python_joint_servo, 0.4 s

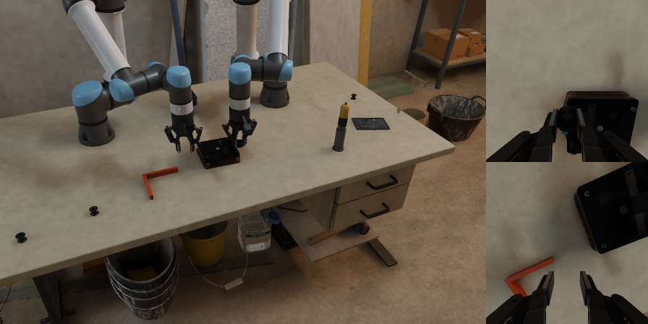R joints 19 5 122 127 90 -134, 437 -143 871, 0 1 -100, 45 89 0, 39. L joints 27 14 113 127 90 23, 456 64 858, -1 1 -100, -8 -100 -1, 26. Camera 1672 -469 1715, -74 33 -59, 40 91 1
right.servo_j([0.339, 0.079, 2.136, 2.217, 1.565, -2.334])
right.gripper.move(0.039)
left.servo_j([0.479, 0.248, 1.969, 2.213, 1.574, 0.403])
left.gripper.move(0.026)

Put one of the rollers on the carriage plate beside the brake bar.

right.servo_j([0.119, 0.028, 2.208, 2.238, 1.572, -2.383])
right.gripper.move(0.042)
left.servo_j([0.498, 0.286, 1.981, 2.263, 1.565, 0.421])
left.gripper.move(0.000)
